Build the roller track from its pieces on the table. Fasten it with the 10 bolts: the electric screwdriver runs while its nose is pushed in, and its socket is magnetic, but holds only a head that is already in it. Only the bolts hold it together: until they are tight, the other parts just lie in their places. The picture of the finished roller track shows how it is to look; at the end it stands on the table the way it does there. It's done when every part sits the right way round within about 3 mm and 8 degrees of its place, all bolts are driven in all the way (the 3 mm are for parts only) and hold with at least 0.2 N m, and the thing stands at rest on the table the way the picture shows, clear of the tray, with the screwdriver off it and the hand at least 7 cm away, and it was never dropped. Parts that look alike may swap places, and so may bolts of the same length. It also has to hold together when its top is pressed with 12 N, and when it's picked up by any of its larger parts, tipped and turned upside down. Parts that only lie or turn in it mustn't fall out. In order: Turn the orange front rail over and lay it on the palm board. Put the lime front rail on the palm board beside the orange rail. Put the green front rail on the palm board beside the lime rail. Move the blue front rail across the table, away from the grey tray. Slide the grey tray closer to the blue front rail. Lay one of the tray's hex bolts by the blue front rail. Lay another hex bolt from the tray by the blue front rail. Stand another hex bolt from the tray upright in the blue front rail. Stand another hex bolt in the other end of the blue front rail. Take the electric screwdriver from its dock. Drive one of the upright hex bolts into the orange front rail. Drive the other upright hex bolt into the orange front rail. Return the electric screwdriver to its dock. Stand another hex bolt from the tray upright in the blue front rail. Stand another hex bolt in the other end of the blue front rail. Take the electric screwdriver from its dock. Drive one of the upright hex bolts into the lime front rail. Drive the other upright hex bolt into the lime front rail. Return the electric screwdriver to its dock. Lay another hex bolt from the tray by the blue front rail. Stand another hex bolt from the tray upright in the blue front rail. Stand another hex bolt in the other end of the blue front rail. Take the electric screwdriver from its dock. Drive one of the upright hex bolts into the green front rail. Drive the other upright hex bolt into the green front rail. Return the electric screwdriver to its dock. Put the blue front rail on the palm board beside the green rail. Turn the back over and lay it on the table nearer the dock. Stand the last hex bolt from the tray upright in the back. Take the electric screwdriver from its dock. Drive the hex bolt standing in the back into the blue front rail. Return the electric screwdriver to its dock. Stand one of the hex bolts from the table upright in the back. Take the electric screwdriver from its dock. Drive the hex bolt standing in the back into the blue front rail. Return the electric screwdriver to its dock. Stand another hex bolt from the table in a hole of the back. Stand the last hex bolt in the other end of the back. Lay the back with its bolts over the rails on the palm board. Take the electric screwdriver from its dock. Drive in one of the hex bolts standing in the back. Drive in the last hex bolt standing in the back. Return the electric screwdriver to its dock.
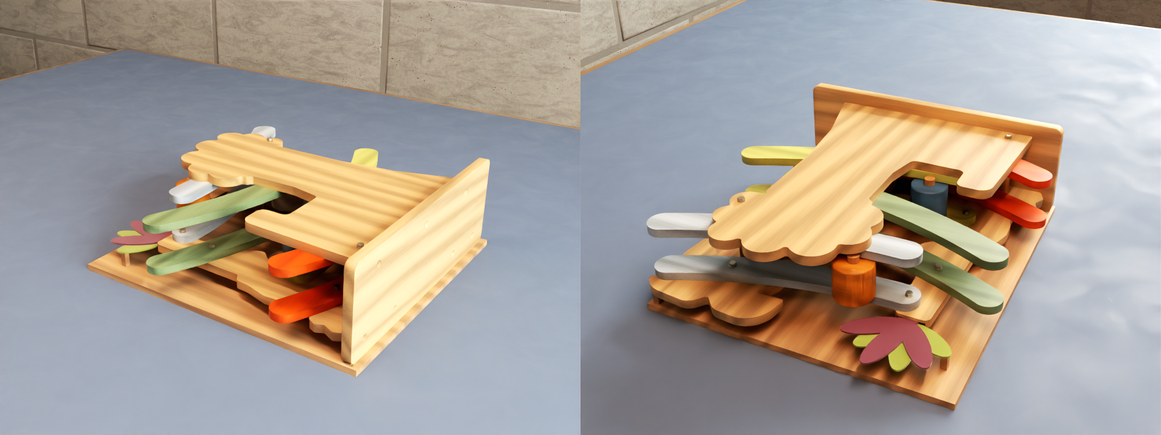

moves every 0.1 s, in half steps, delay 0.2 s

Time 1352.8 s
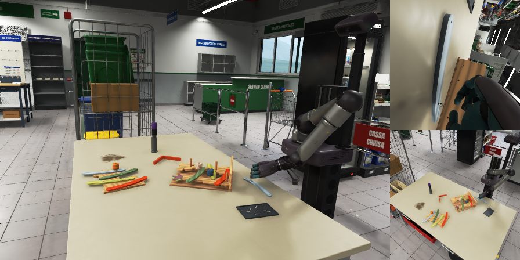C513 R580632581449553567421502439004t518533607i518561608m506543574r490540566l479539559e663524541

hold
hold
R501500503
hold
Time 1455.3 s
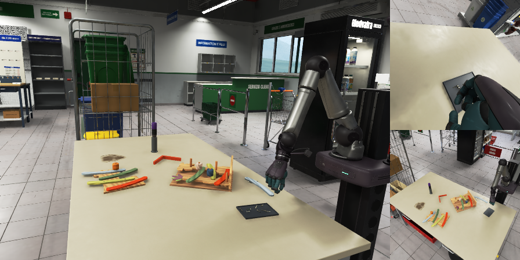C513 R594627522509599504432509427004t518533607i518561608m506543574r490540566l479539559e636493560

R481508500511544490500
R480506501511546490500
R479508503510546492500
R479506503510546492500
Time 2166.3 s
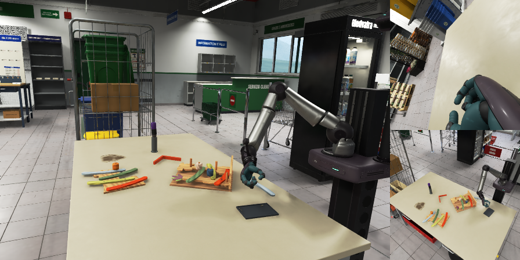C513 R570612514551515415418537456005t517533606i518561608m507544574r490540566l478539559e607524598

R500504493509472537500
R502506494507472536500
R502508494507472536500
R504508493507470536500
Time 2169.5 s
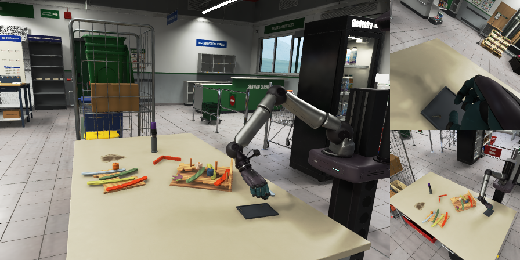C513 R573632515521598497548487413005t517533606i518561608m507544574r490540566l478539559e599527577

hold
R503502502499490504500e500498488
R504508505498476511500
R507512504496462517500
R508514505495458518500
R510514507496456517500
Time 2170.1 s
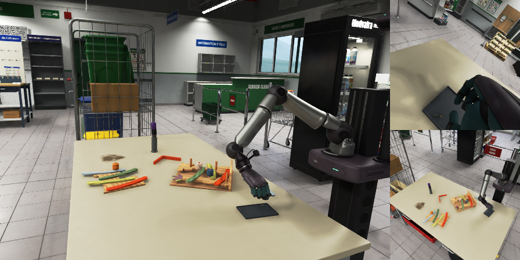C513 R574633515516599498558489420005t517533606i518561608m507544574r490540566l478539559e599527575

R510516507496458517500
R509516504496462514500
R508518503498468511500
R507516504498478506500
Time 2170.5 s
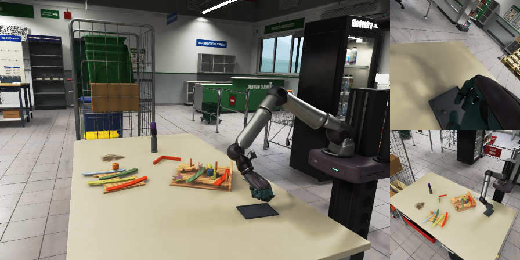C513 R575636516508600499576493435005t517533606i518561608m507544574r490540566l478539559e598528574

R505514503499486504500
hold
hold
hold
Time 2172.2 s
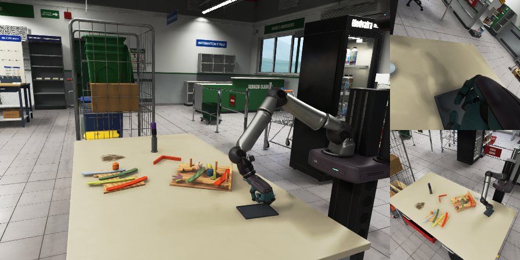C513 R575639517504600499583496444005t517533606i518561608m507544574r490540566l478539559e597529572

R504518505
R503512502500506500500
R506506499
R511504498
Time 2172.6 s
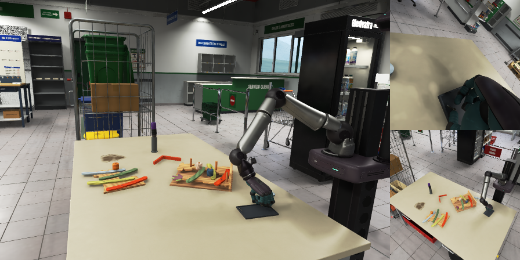C513 R576642517504600498579496439004t518533606i518561608m507544574r490540566l478539559e597530573

R515504495t500500501
R516500494
R513496494
R509492497t500500501
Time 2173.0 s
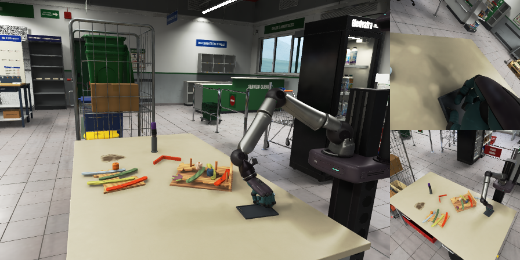C513 R577643517503600499579496439004t517533606i518561608m507544574r490540566l478539559e597530573

R503486499499494502500
R499482502499488502500
R497484501500476500500
R498490499500466500500
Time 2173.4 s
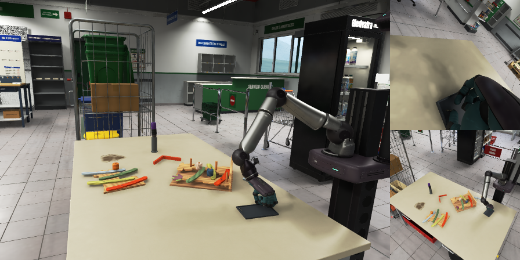C513 R578641516503600498581497441004t517533607i518561608m507544574r490540566l478539559e598529573

R499494497500460500500
R499494497500458500500
R500494500500464500500
R500494500500472500500
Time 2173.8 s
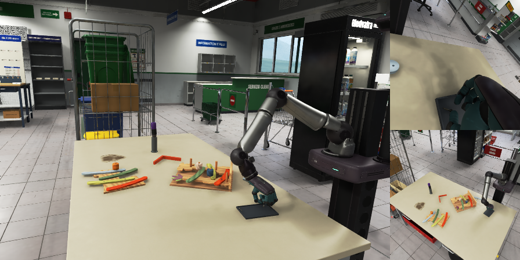C513 R578640516503600499591496460004t517533607i518561608m507544574r490540566l478539559e597530569

R499496502500484500500
R502496501
hold
hold
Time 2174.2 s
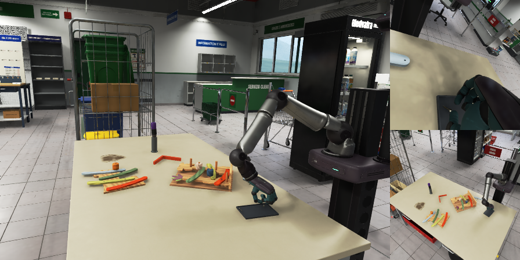C513 R577639516504600499596496472004t517533607i518561608m507544574r490540566l478539559e596531567

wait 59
R500498500500502500500
R498496499501506498500
R495492497503514499500
R491488496504522498500
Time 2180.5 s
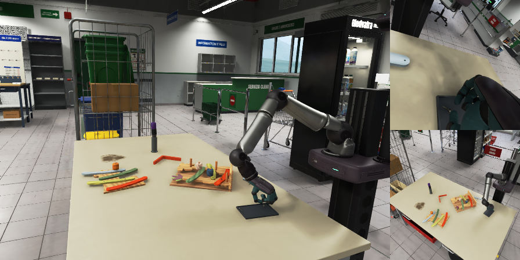C513 R577639515504600499595496470004t517533607i518561608m507544574r490540566l478539559e596531567

R486486496505532496500
R482486495505540496500
R480486494505546496500
R480486494507548497500
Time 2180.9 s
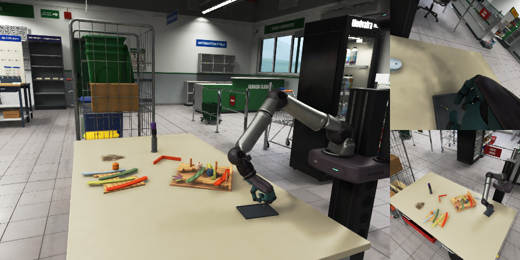C513 R576637515506600501591495458004t517533607i518561608m507544574r490540566l478539559e596531567

R480486494507548497500
R480488494507546497500
R481490492506546499500
R480490494506546499500
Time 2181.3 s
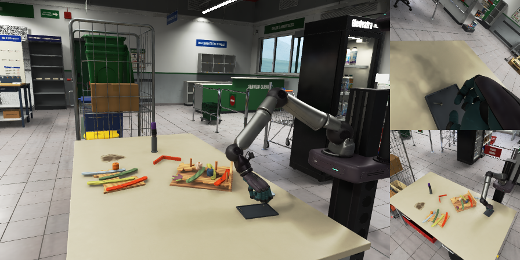C513 R572635514508600503575496434004t517533607i518561608m507544574r490540566l478539559e597529570

R480490494506548502500
R480490494506548502500
R480490494506546502500
R479492496505546503500e514476500
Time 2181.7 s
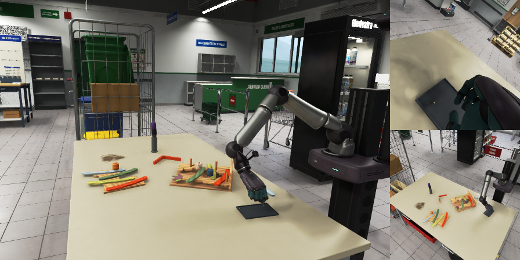C513 R568633512510599505551499414004t517533607i518561608m507544574r490540566l478539559e599526572

R479494496505546503500
R479494496504548505500
R482496495502548504500
R482496498504548505500
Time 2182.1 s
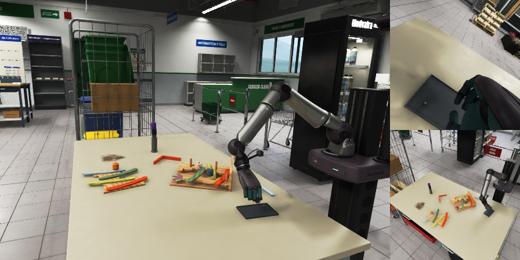C513 R564632511510599505525503403004t517533607i518561608m507544574r490540566l478539559e602521572

R484498499504546505500
R482498498504546505500
R482500498501546506500
R483502501501548506500
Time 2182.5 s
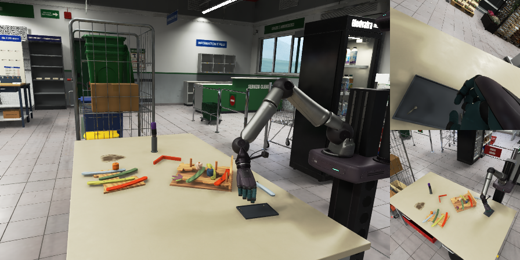C513 R561632511509599505497505400004t517533607i518561608m507544574r490540566l478539559e605517572

R484502502501548506500
R484502502503548507500
R484504502501546506500
R484504502500546507500
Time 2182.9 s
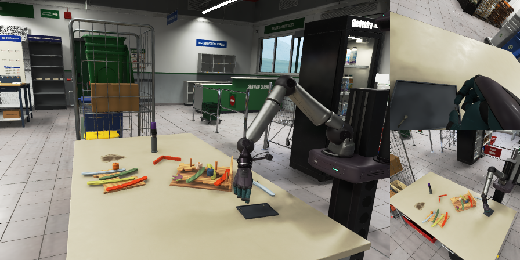C513 R558633511508600504472506404004t517533607i518561608m507544574r490540566l478539559e606515571

R485506505500546507500
R486504503500546507500
R486506503500546507500
R489508502497548508500
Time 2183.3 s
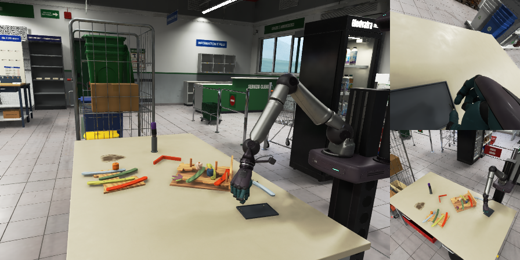C513 R554634511505600502443505418004t517533607i518561608m507544574r490540566l478539559e608512569

R491510503497548508500
R492514502496546507500
R492514502496542507500e486516503
R493516500496538507500
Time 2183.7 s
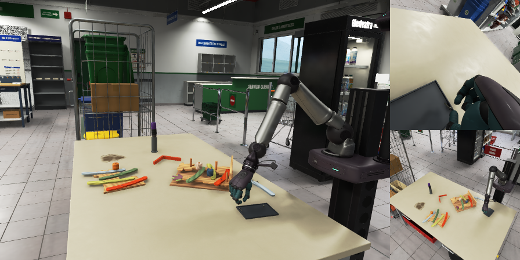C513 R552636511501600500422501437004t517533607i518561608m507544574r490540566l478539559e608513568

R494514501497528505500
R497514501498518503500
R498510499499510502500
hold
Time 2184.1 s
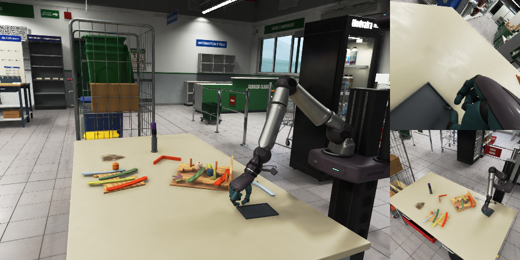C513 R551638511498600498412497453004t517533607i518561608m507544574r490540566l478539559e606516569

R500500500
hold
hold
hold
hold
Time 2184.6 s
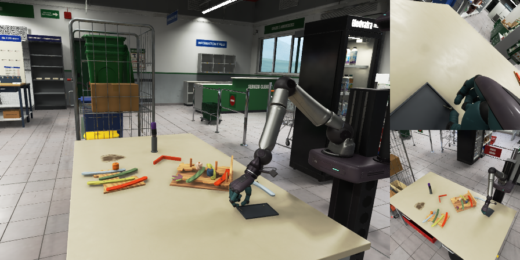C513 R550639511498600498411497454004t517533607i518561608m507544574r490540566l478539559e605516569

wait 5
R503502499500498500500
R506506499500492500500
R507514497500486500500
R507518497500482500500
R507518497500484500500
R504514501
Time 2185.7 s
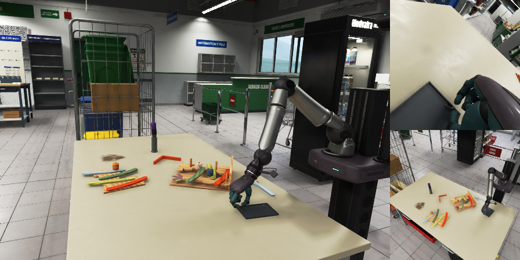C513 R551641510498600498414497450004t517533607i518561608m507544574r490540566l478539559e604518571

R506508502
R511508505500498500500
R516506508
R521506512i500501502
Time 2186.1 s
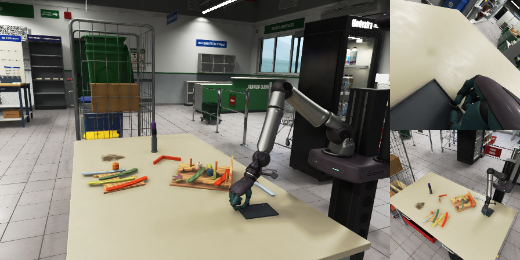C513 R551642510498600498416497445004t517533607i518561607m507544574r490540566l478539559e603520573

R523506513
R524504514
R519500510
R514496507i499500501
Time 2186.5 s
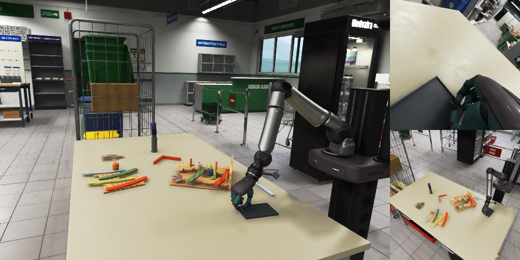C513 R554643511498600498417497445004t517533607i518561607m507544574r490540566l478539559e603520575

R506490502500504500500
R503486499500510500500
R501486498500520500500i500499499e506488480
R501490498500530500500
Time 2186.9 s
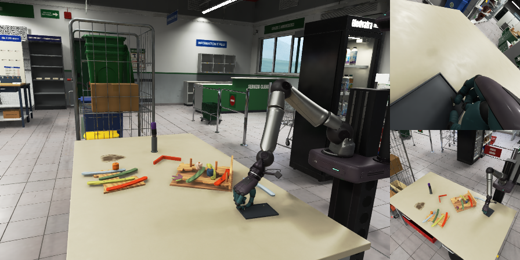C513 R556642513498600498416497446005t517533607i518562609m507544574r490540566l478539559e604519576

R501494498500540500500
R501496498500544500500
R501496498500546500500
R501496498502546501500
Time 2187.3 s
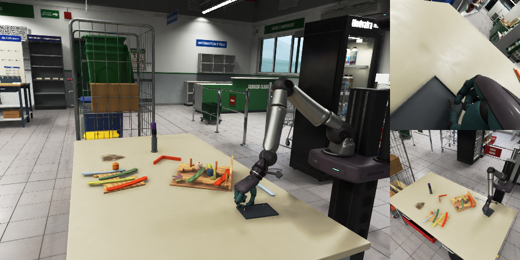C513 R556641512498600498408497462004t517533607i518561608m507544574r490540566l478539559e605517570

R503496499502546501500
R503496499502546501500
R503494499500544500500
R502494501500544500500e498508470
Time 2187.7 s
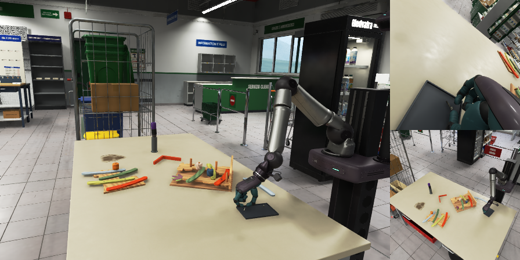C513 R556640512497600499401497489004t517533607i518561608m507544574r490540566l478539559e605516562

R503494499500546500500
R504496498500546500500
R504496498500542500500
R503498499501532498500
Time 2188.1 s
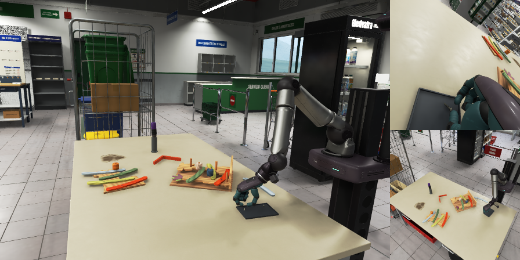C513 R556639512497600500401497516004t517533607i518561608m507544574r490540566l478539559e605517557

R502498501501522498500
hold
hold
hold
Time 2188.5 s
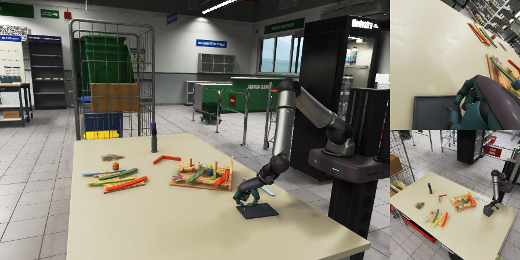C513 R557639511497600501406497533004t517533607i518561608m507544574r490540566l478539559e605518555

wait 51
R500502500499498502500
R498506499499494502500
R497512498500490500500
R497518498500488500500
